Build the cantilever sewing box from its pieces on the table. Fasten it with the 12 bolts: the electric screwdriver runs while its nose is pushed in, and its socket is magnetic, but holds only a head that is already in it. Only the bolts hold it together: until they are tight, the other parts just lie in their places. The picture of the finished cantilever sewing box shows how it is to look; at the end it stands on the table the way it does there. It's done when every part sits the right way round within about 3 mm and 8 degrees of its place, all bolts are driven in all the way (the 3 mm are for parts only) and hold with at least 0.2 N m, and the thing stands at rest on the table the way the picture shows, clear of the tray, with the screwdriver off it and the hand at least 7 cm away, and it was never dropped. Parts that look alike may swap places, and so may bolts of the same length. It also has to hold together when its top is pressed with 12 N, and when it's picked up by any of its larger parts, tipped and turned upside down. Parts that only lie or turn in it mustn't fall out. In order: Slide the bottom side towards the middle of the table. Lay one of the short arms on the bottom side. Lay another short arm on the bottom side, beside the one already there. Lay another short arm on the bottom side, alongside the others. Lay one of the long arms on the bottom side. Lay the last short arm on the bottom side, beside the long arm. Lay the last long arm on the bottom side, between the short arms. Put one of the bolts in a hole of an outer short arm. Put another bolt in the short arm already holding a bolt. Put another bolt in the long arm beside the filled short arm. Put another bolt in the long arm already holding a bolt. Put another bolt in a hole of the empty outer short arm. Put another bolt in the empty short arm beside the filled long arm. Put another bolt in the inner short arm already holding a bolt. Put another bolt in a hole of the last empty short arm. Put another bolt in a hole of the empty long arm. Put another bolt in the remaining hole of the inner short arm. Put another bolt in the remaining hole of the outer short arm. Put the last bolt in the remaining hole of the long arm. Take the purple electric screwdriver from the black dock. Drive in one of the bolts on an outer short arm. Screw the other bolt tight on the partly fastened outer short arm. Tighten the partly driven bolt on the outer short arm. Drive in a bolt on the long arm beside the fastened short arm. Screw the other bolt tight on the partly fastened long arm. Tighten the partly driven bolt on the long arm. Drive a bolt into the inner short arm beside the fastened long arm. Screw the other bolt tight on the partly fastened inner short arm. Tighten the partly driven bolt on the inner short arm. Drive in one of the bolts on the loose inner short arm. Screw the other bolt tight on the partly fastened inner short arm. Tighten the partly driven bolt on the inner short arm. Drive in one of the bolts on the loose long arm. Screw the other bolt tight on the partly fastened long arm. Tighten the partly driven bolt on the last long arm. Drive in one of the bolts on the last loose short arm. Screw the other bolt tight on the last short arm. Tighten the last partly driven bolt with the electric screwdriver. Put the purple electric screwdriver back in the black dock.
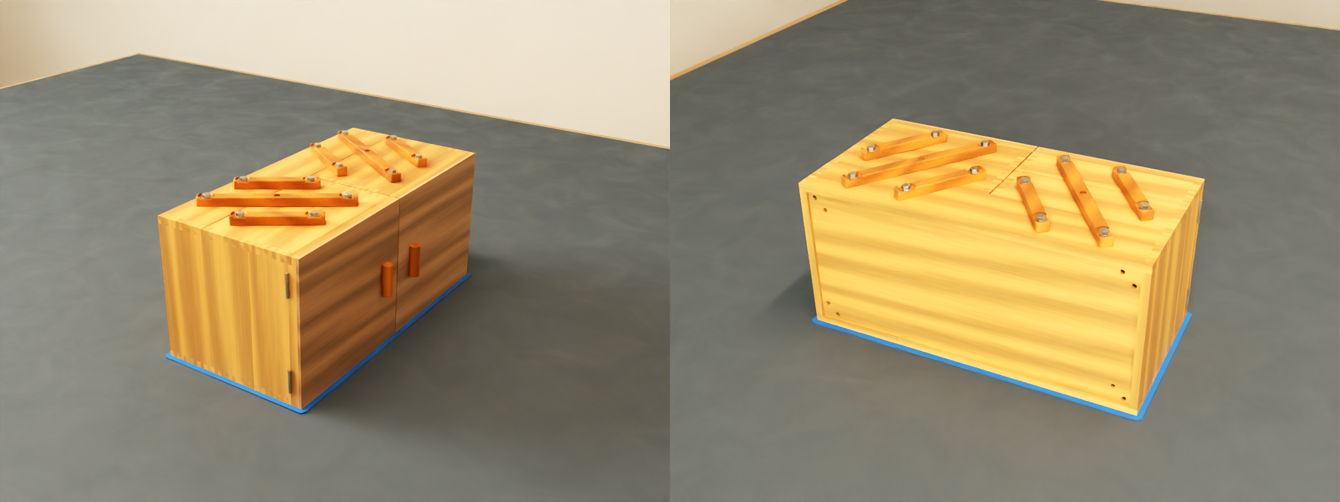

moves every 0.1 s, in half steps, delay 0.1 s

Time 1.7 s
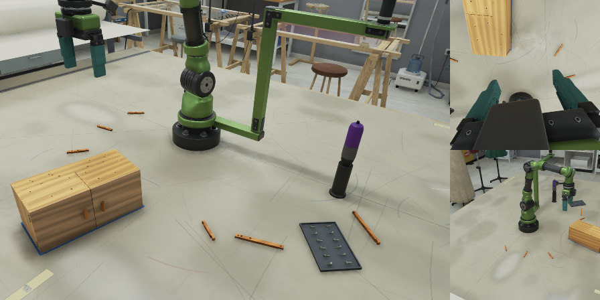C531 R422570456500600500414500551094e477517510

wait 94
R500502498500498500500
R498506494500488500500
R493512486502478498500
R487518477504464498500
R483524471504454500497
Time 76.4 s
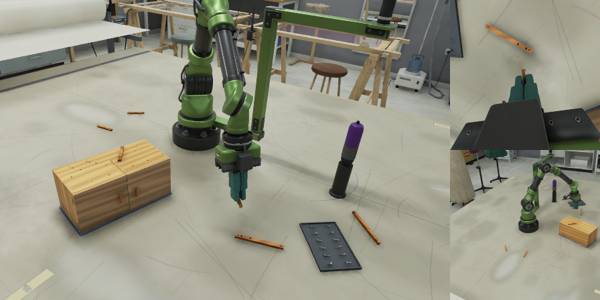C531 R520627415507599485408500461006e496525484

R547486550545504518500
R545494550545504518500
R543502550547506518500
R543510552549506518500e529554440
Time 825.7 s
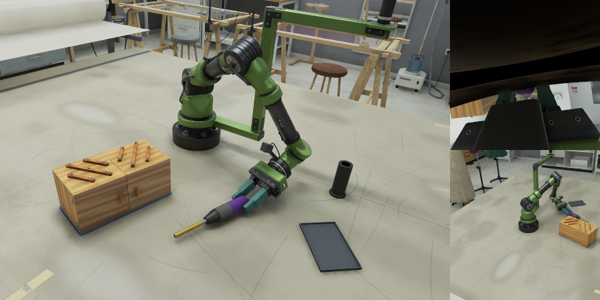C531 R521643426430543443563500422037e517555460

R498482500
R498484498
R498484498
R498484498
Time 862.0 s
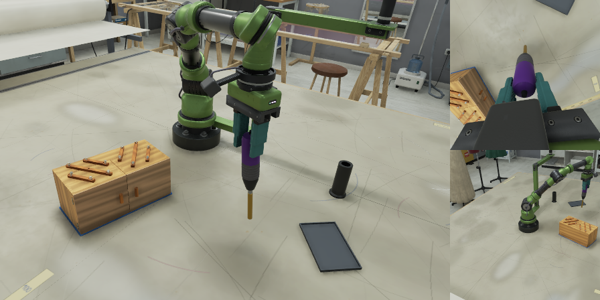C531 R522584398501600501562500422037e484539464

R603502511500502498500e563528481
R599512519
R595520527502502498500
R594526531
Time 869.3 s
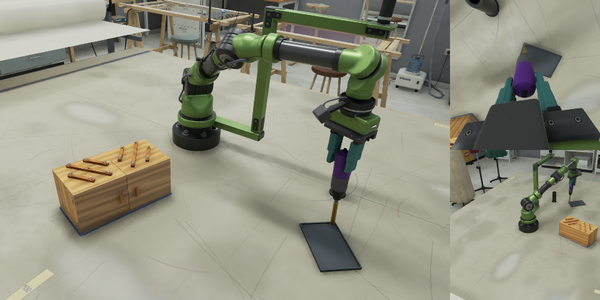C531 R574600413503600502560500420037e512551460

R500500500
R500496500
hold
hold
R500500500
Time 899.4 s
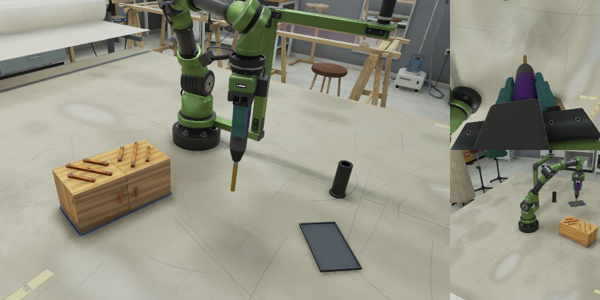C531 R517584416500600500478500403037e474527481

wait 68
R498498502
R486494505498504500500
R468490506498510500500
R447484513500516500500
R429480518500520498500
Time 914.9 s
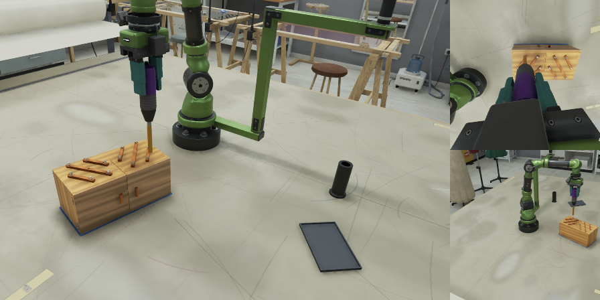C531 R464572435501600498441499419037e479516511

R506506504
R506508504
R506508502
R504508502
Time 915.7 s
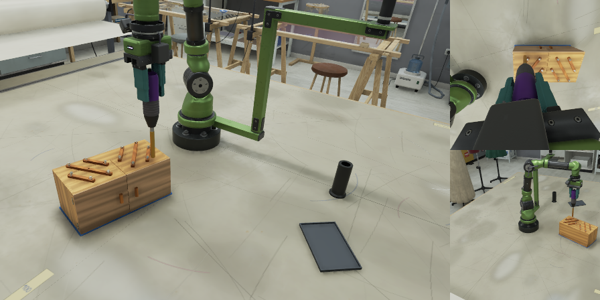C531 R466576435501600499441499419037e481516512

R498508500
R500506502
R500504500
R500504500
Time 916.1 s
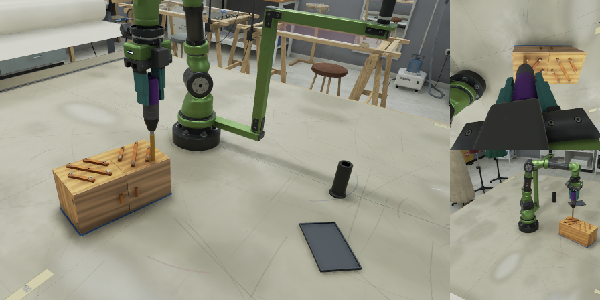C531 R466578435501600499441499419037e480516512

R502502500
R502502502
hold
R500502502
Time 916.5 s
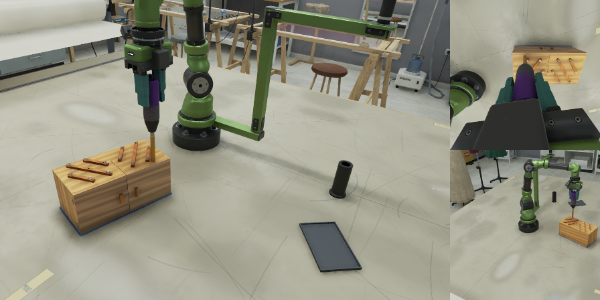C531 R466579435501600498441499419037e480516512

hold
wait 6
R500504502
hold
hold
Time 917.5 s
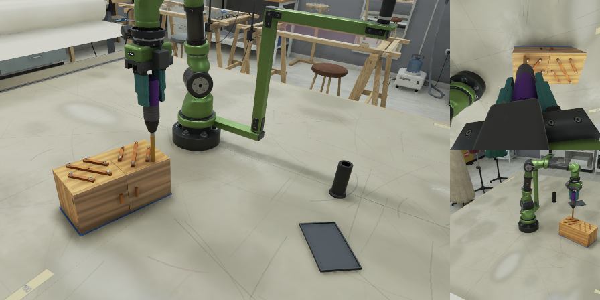C531 R466579435501600498441499419037e481516512

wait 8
R500504500
hold
hold
hold
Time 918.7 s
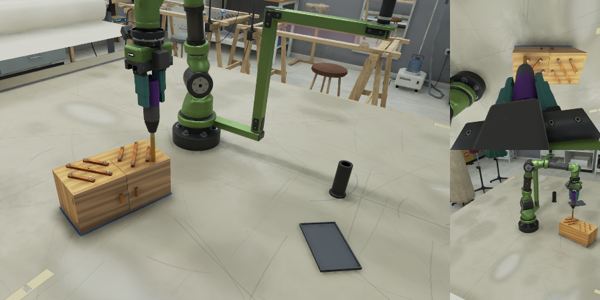C531 R466579435501600498441499419037e481516512

hold
hold
hold
hold
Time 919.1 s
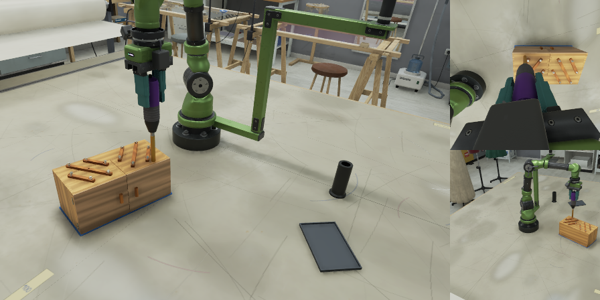C531 R466579435501600498441499419037e481516512

hold
R500504498
hold
R500504498
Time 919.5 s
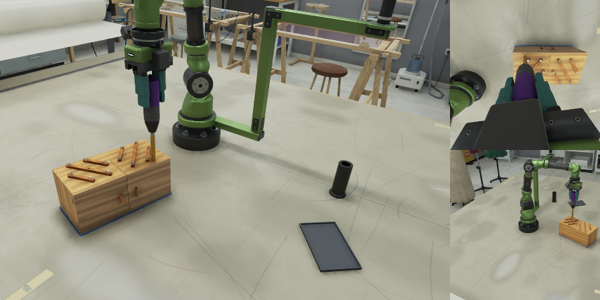C531 R466579435501600499441499419037e480516512

hold
hold
hold
hold
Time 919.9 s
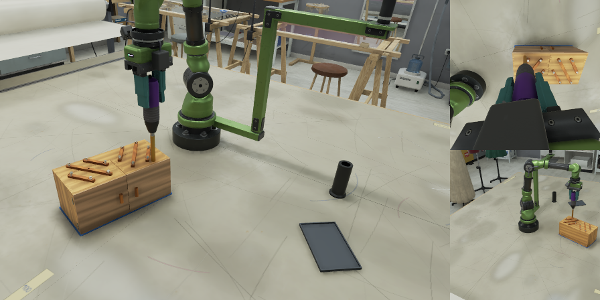C531 R466579435501600499441500419037e480516512

hold
hold
hold
R500504496
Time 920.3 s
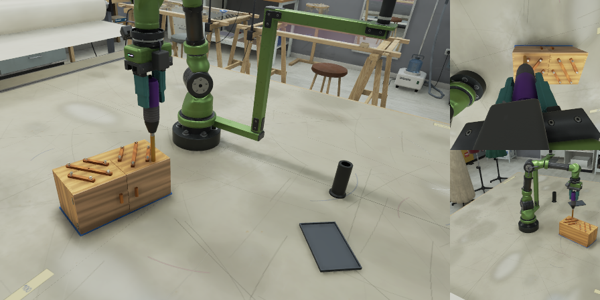C531 R466579435501600499441500419037e480516512

R500506496
hold
hold
hold
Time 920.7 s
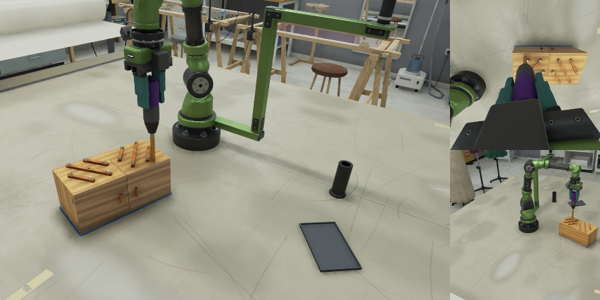C531 R466579435501600499441500419037e479516511

hold
hold
hold
hold
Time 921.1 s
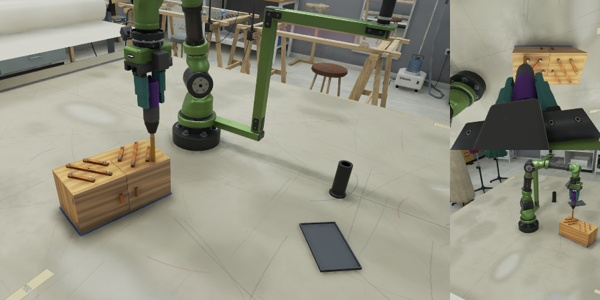C531 R466579435501600499441500419037e479516511

hold
R502502498
R504496500
R502490500
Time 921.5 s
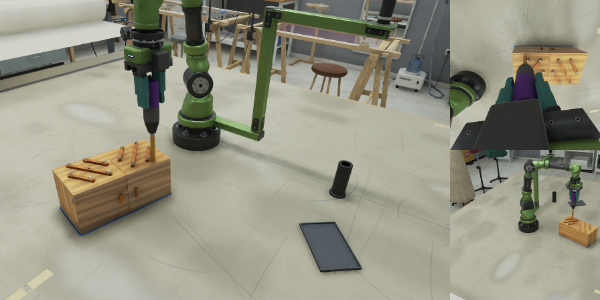C531 R466579435501600499441500419037e479516511

R500486500
R494480494
R488476491
R490480493
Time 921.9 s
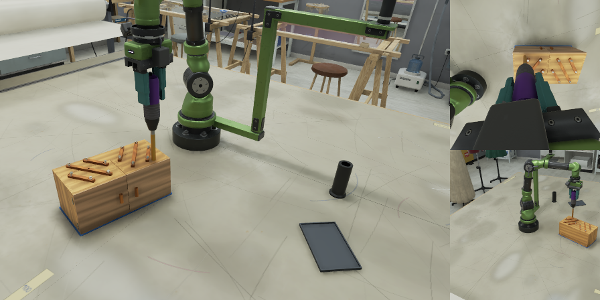C531 R466577434501600498441499419037e480516511

R496486496
R500492498
hold
hold
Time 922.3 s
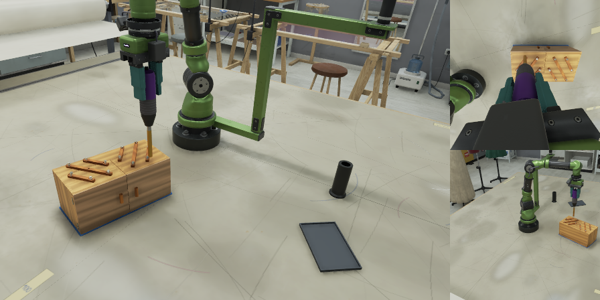C531 R464574433501600498441499419037e477517511

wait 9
R496498504
R489500511
R487502513
R492504508
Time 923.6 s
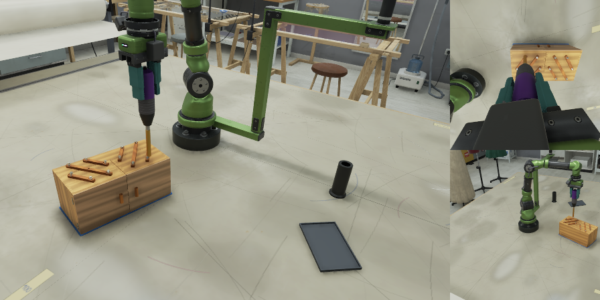C531 R463574435501600498441499419037e479517511

R498504504
R500504500
R500502500
hold
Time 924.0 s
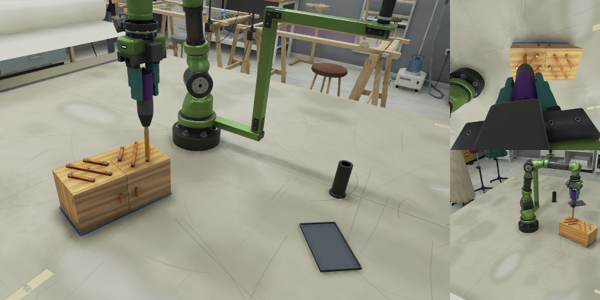C531 R462575435501600498441499419037e480516512

R500504500
hold
R500506500
R502506502
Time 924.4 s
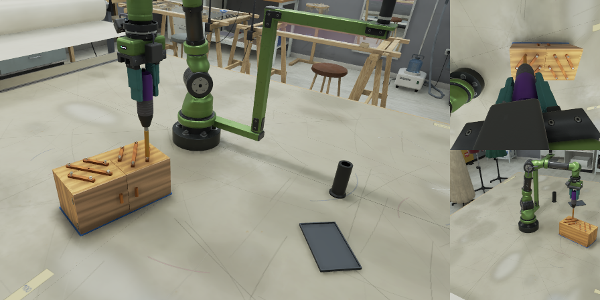C531 R462576435501600498441499419037e480516512

R502506502500494498500
R500506502502480498500
R500504502502466498500
R502504502502460498500
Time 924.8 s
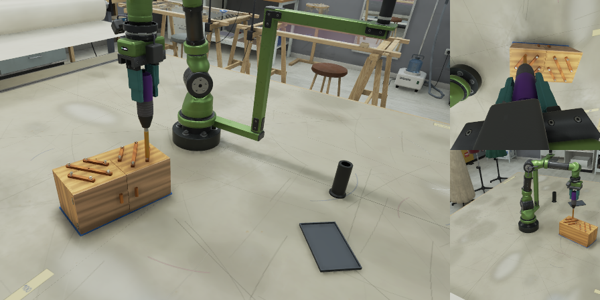C531 R462576435501600498449499414037e480516512

R502504502500460498500
R502504502500460498500
R500504502500460498500
R500502502502460498500
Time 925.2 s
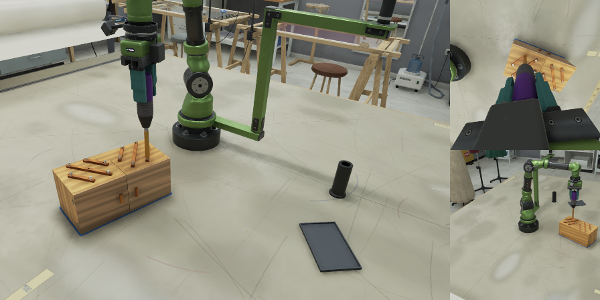C531 R462576436501600499476499403037e480516512

R500502502502464500500
R502504500500472500500e490500501
R502504500500490498500
R500504500500514498500
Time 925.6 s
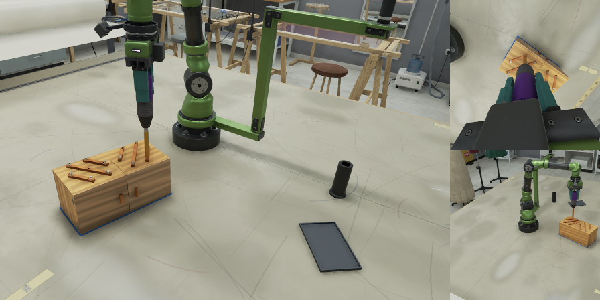C531 R462576436501600499499499400037e479516512

R502504500500532498500
R502504500500538498500
R502504498500538498500
R504504500500540498500
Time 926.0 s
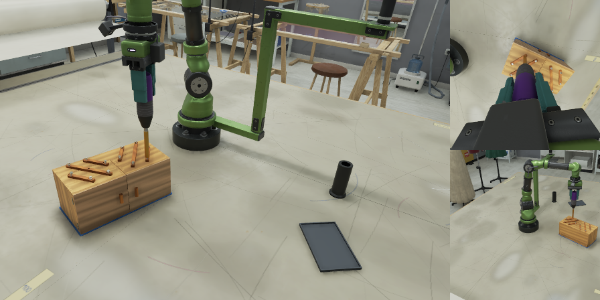C531 R462576436501600499477499403037e479516512

R502502500500540498500
R502502498500540498500
R502502496500538498500
R502502496500536498500
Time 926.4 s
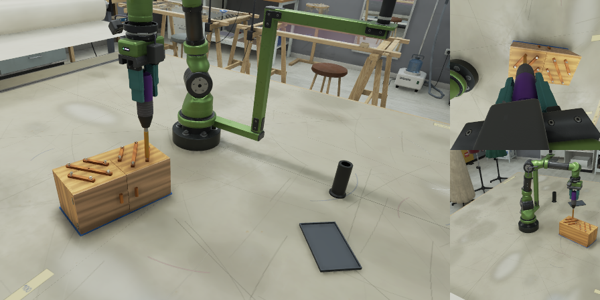C531 R462576435500600499450499413037e479516512

R502502496500524498500
R502504496500506498500
R502504498500494498500
hold
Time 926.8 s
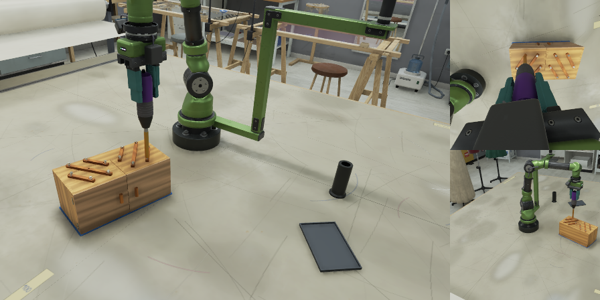C531 R462576435500600499440500420037e478517511

R502504500
R502504500498500498500
hold
R502504498
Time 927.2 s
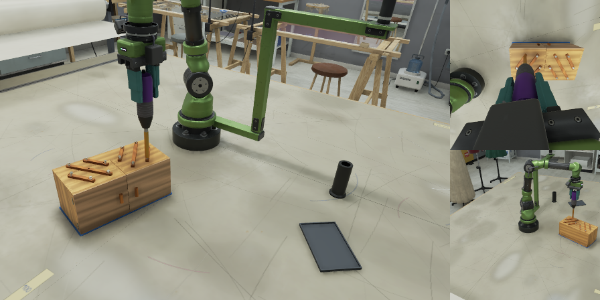C531 R462576435500600499441499419037e478517511

hold
hold
hold
hold
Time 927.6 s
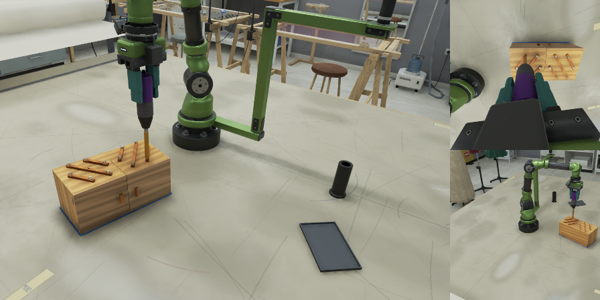C531 R462577435500600499441499419037e478517511

hold
R500502500
R498500502
R500498500
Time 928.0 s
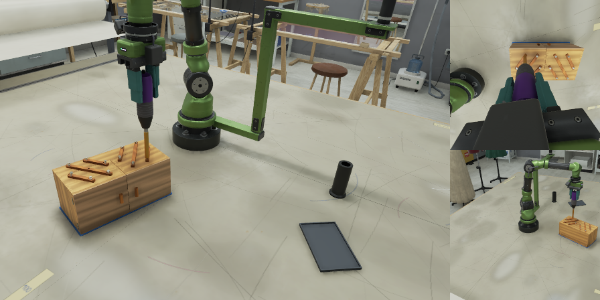C531 R462577435500600499441499419037e478516511

R500496498
R502494496
R504488496
R508484494
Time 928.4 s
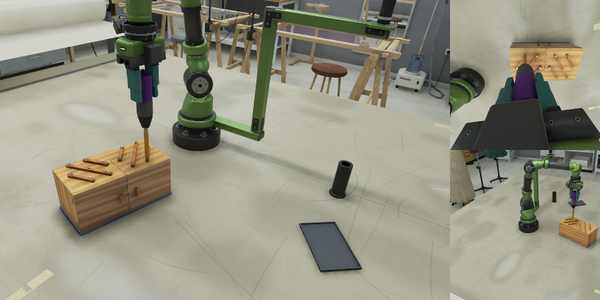C531 R462576435501600499441500419037e478517511

R510486494
R508492494
R506494494
R504496498
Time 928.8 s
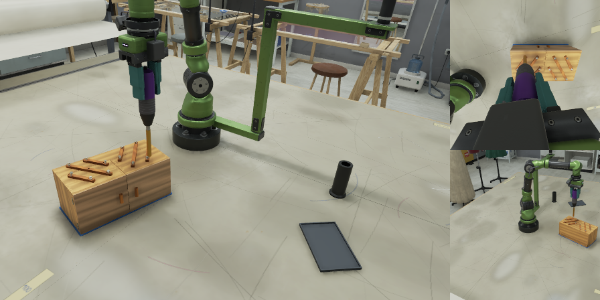C531 R464574434501600498441499419037e477517511

R502496500
hold
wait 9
R498500502
R488504509
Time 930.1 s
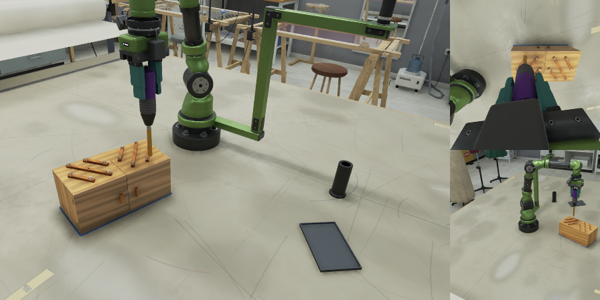C531 R464574433501600498441499419037e477517511

R483506513
R488506509
R496504504
R500504500
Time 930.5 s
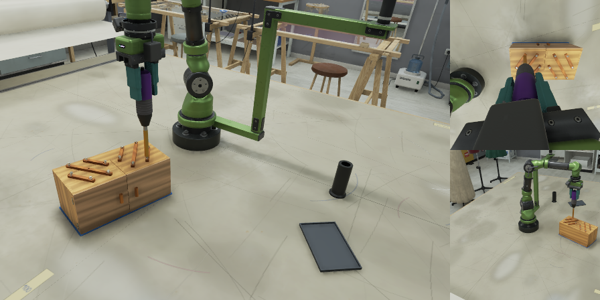C531 R462575435501600498441499419037e479516512

R500502500
R500502500
R500504500
R502504500
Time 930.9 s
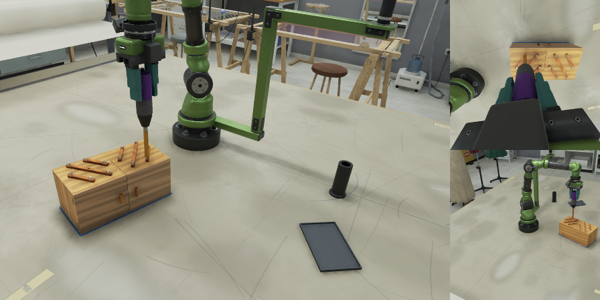C531 R462576435501600499441499419037e479516512

R502504500
R502506498
R502506498500496498500
R500506500500480498500
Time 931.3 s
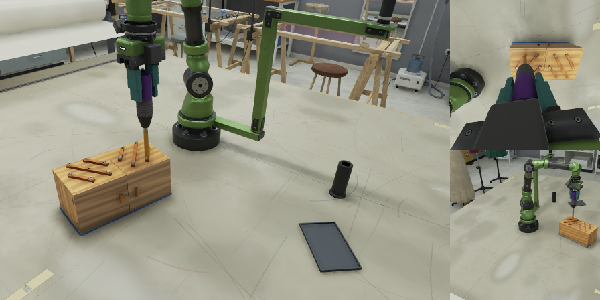C531 R462576435501600499441500419037e479516512

R500504502500468500500
R502504502500462500500
R502502502500460500500
R500502502500460500500
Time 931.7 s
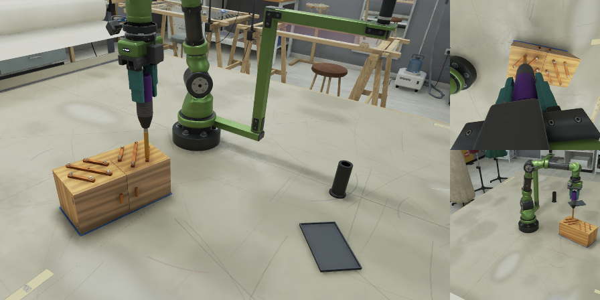C531 R462577435501600499461499408037e479516512

R500502500500460498500
R500502502500460498500
R500502502500462500500
R500502502500470500500
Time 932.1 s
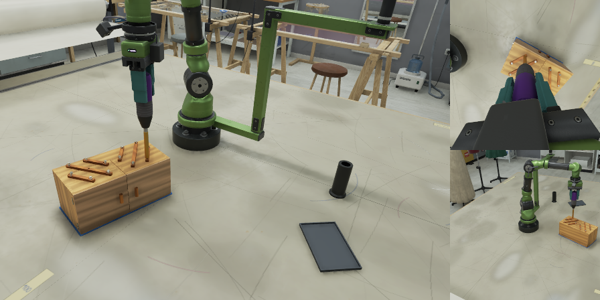C531 R462576436502600499489499401037e478516512

hold
R500500500500510500500
R500500500500528500500
R500502500500538500500
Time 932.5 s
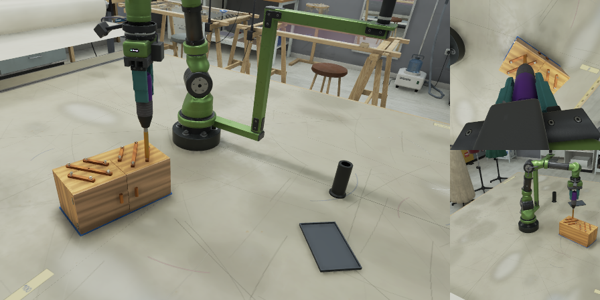C531 R462576436502600499492499400037e479516512

R500502498500540500500
R500502498500538500500
R500502498500538500500
R500502498500540500500
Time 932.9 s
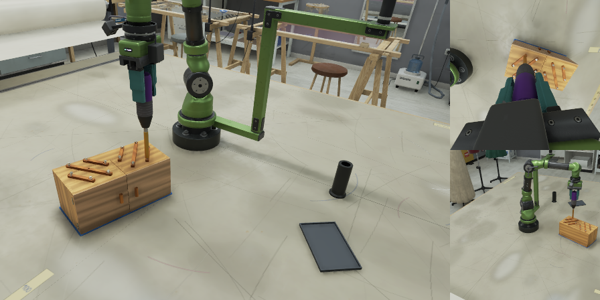C531 R462576436501600499464499407037e479516512

R502502496500538500500
R502502496500536500500
R502502498500528498500
R502502498498508498500
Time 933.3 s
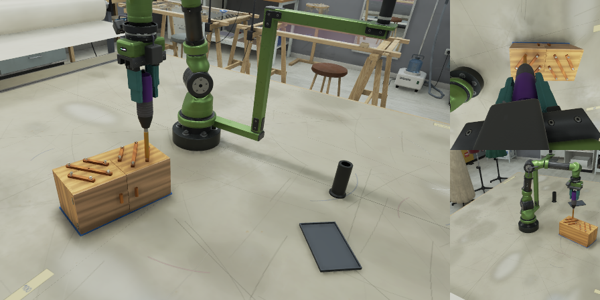C531 R462576435500600499440500420037e479516511

R504500498498494498500
hold
R502502498
hold
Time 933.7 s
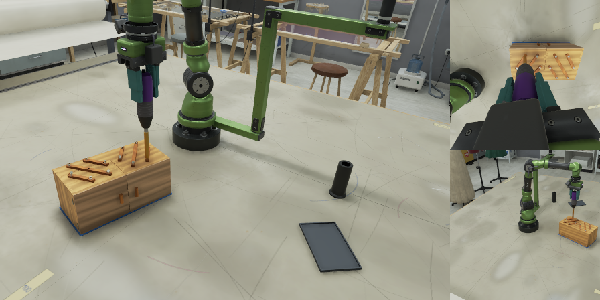C531 R462576435500600499441499420037e479516511

hold
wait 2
R500500500
R500498502
R500496502
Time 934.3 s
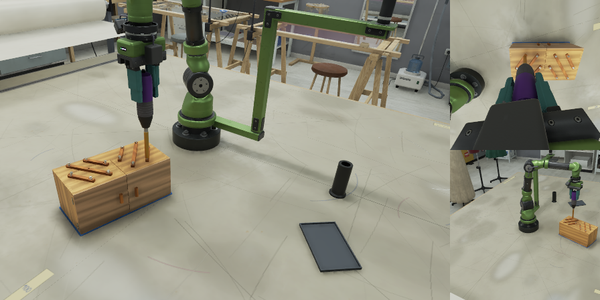C531 R462576435501600499441499419037e479516511

R500494500
R500490498
R502488494
R506488494
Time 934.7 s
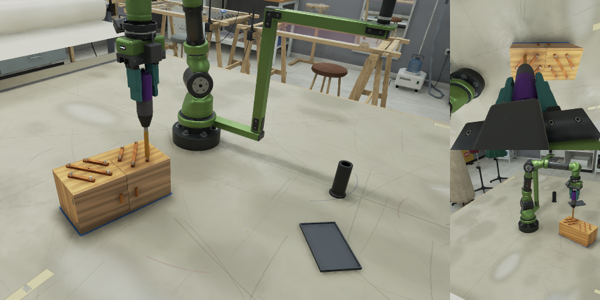C531 R462575435501600498441499419037e480516512

R508490494
R510492494e486502497
R508496494
hold
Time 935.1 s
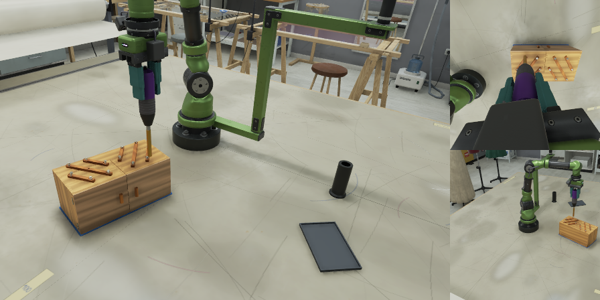C531 R464574434501600498441499419037e478517511

hold
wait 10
R496498504
R487500511
R483502515
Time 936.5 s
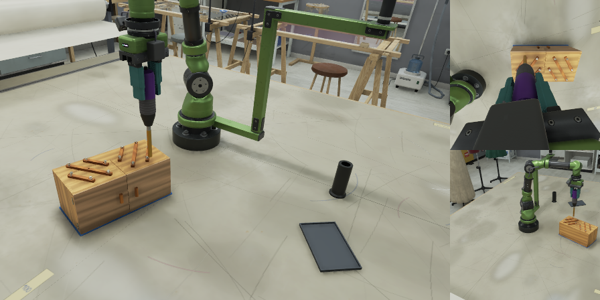C531 R464574434501600498441499419037e477517511

R490502508
R498504502
R500504500
R500502500
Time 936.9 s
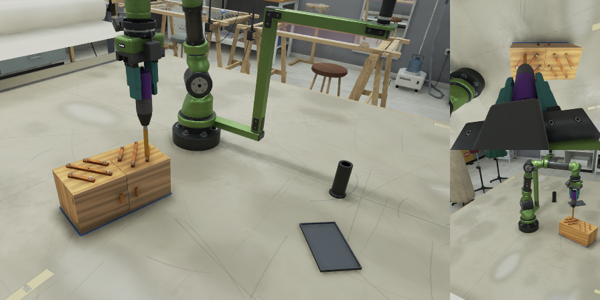C531 R461575436501600498441499419037e479516512

R500502500
hold
R500502498
R500500498
